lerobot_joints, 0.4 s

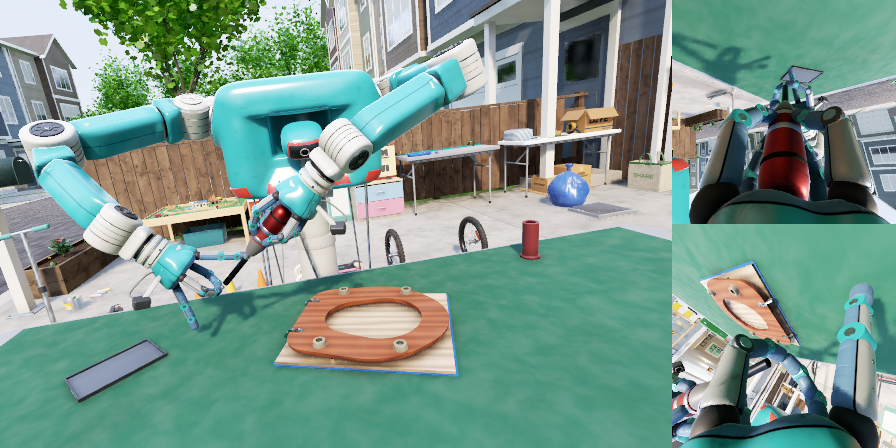R joints 61 65 -88 98 -47 39 5, 410 -200 114, -7 70 -71, -99 -10 0, 0, tips 0 -5 111, 85 0 118, 0 6 111, -84 0 118. L joints 88 27 -95 84 -40 31 61, 430 -98 218, -16 -74 -65, 89 17 -42, 24, tips 0 19 121, 18 0 122, 0 -18 122, -19 0 122. Torso joints 496. Base. Camera 1055 -23 382, -96 8 -25, 12 99 -12
{"right_j1.pos": 60.8, "right_j2.pos": 65.3, "right_j3.pos": -88.3, "right_j4.pos": 98.3, "right_j5.pos": -46.7, "right_j6.pos": 39.1, "right_j7.pos": 4.9, "right_grip.pos": 0, "right_thumb_x.pos": 0.0, "right_thumb_y.pos": -5.2, "right_thumb_z.pos": 110.5, "right_index_x.pos": 84.5, "right_index_y.pos": 0.0, "right_index_z.pos": 117.9, "right_middle_x.pos": 0.0, "right_middle_y.pos": 5.6, "right_middle_z.pos": 110.7, "right_ring_x.pos": -84.5, "right_ring_y.pos": 0.0, "right_ring_z.pos": 117.9, "left_j1.pos": 88.4, "left_j2.pos": 27.4, "left_j3.pos": -95.5, "left_j4.pos": 83.6, "left_j5.pos": -39.6, "left_j6.pos": 31.2, "left_j7.pos": 60.6, "left_grip.pos": 19, "left_thumb_x.pos": 0.0, "left_thumb_y.pos": 19.0, "left_thumb_z.pos": 121.0, "left_index_x.pos": 18.2, "left_index_y.pos": 0.0, "left_index_z.pos": 121.8, "left_middle_x.pos": 0.0, "left_middle_y.pos": -18.0, "left_middle_z.pos": 121.8, "left_ring_x.pos": -19.3, "left_ring_y.pos": 0.0, "left_ring_z.pos": 121.8, "t1.pos": 496.1, "forward.pos": 0.0, "left.pos": 0.0, "turn_left.pos": 0.0}

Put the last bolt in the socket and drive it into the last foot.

{"right_j1.pos": 60.8, "right_j2.pos": 65.4, "right_j3.pos": -88.3, "right_j4.pos": 98.3, "right_j5.pos": -46.7, "right_j6.pos": 39.1, "right_j7.pos": 4.9, "right_grip.pos": 0, "right_thumb_x.pos": 0.0, "right_thumb_y.pos": -0.3, "right_thumb_z.pos": 106.5, "right_index_x.pos": 84.9, "right_index_y.pos": 0.0, "right_index_z.pos": 117.2, "right_middle_x.pos": 0.0, "right_middle_y.pos": -2.2, "right_middle_z.pos": 104.7, "right_ring_x.pos": -84.7, "right_ring_y.pos": 0.0, "right_ring_z.pos": 117.9, "left_j1.pos": 88.1, "left_j2.pos": 27.3, "left_j3.pos": -95.2, "left_j4.pos": 83.8, "left_j5.pos": -40.0, "left_j6.pos": 31.0, "left_j7.pos": 59.5, "left_grip.pos": 7, "left_thumb_x.pos": 0.0, "left_thumb_y.pos": -6.8, "left_thumb_z.pos": 104.5, "left_index_x.pos": -17.8, "left_index_y.pos": -1.0, "left_index_z.pos": 93.7, "left_middle_x.pos": -2.0, "left_middle_y.pos": 18.0, "left_middle_z.pos": 91.9, "left_ring_x.pos": 16.6, "left_ring_y.pos": -1.0, "left_ring_z.pos": 92.8, "t1.pos": 496.2, "forward.pos": -0.1, "left.pos": 0.0, "turn_left.pos": 0.0}
